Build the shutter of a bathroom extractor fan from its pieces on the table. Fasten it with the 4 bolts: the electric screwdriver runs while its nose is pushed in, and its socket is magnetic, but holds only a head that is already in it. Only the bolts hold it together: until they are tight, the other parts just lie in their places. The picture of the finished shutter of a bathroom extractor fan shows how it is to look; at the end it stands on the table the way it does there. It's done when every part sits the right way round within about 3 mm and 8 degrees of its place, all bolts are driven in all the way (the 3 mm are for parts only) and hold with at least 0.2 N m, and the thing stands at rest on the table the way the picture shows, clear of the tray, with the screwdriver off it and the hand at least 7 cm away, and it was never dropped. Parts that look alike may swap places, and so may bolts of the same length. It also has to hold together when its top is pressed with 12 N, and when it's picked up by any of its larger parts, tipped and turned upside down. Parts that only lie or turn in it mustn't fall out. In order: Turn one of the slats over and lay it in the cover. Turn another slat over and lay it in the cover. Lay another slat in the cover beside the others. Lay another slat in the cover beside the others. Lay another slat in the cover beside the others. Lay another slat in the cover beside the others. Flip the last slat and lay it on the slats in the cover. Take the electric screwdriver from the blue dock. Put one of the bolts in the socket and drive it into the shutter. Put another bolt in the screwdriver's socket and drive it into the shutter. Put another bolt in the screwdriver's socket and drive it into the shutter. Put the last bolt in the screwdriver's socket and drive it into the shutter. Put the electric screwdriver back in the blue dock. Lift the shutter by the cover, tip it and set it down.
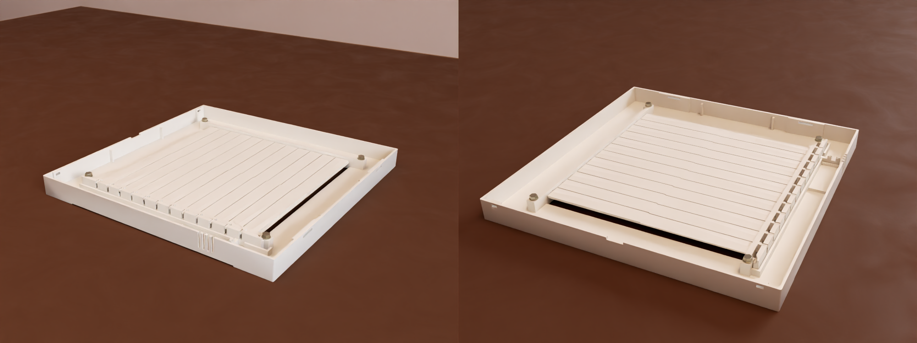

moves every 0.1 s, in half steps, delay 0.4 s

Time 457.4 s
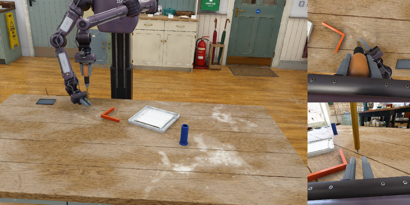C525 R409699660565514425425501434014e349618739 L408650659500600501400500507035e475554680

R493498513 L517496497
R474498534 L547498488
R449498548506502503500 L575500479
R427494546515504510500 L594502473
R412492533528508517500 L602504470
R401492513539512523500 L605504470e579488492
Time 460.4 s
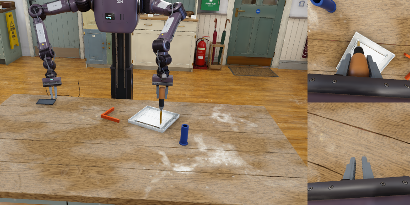C525 R353694669520582447407499463014e316576747 L519667623500600500400501507035e538558685

hold
L500496503
hold
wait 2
L500502497
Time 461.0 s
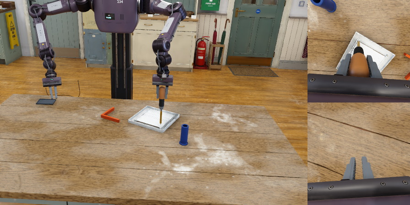C525 R353694669520582447407499463014e316576747 L519667623500600500400500507035e538558685

L499510493501502501500
L499514493
L500512497
hold
L500498503
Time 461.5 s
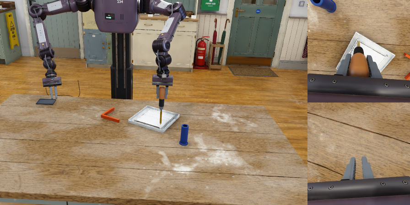C525 R353693669520582447407499463014e316576747 L519667622500600500400500507035e537559685

hold
hold
hold
hold
